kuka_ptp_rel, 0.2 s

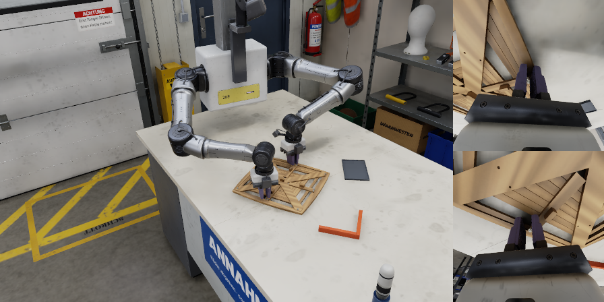R joints 72 22 -79 77 -107 90 65, 600 -102 27, 0 0 -100, 19 98 0, 15. L joints 92 31 -112 115 82 -70 -87, 436 105 26, 0 1 -100, -15 99 1, 10. Torso joints 218. Base. Camera 1651 -568 896, -82 26 -51, 33 94 -6

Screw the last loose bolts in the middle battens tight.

R: PTP_REL {A1 -0.19, A2 -0.05, A3 -0.13, A4 -0.10, A5 -0.12, A6 -0.24, A7 -0.32}
R: GRIP(20.4)
L: PTP_REL {A1 -1.29, A2 -0.49, A3 1.26, A4 -0.71, A5 -0.41, A6 -0.95, A7 19.15}
SET_torso({t1 2.3})
